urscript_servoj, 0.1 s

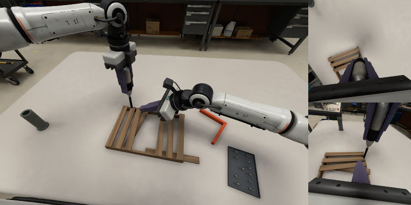R joints 65 29 -81 101 -108 38 -5, 484 94 85, 23 75 -62, 96 -29 0, 0. L joints 102 29 -99 77 -78 90 121, 534 165 160, -3 0 -100, 96 -28 -3, 36. Torso joints 301. Base. Head 6 48. Camera 148 9 508, 66 7 -74, 11 -99 0
servoj([1.1399, 0.5146, -1.4220, 1.7689, -1.8849, 0.6659, -0.0867]) # right
rq_move(255) # right
servoj([1.7748, 0.5019, -1.7258, 1.3509, -1.3626, 1.5790, 2.1173]) # left
rq_move(184) # left
set_torso([0.301])
set_base([0.000, 0.000, 0.0000])
set_head([0.1112, 0.8381])

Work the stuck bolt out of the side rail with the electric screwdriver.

servoj([1.7750, 0.4999, -1.7263, 1.3491, -1.3627, 1.5825, 2.1173]) # left
rq_move(254) # left
set_base([0.000, 0.000, -0.0003])
